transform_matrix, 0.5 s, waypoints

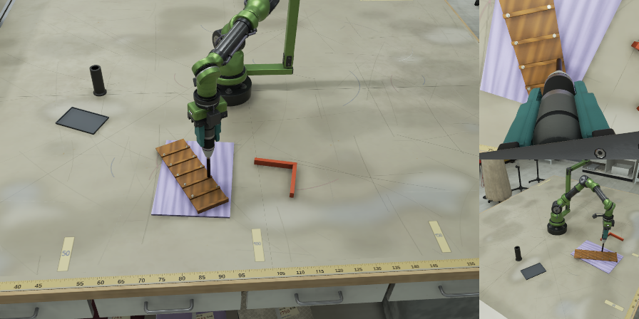R 453 -84 173, -1 0 -100, -44 90 0, 36. Camera 1506 -97 1079, -73 7 -68, 8 100 2
matrix: -0.900 -0.435 -0.005 0.453 -0.435 0.900 0.000 -0.084 0.005 0.002 -1.000 0.173; gripper: 0.036

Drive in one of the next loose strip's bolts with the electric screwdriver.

matrix: -0.905 -0.426 -0.003 0.453 -0.426 0.905 0.002 -0.084 0.002 0.003 -1.000 0.170; gripper: 0.000
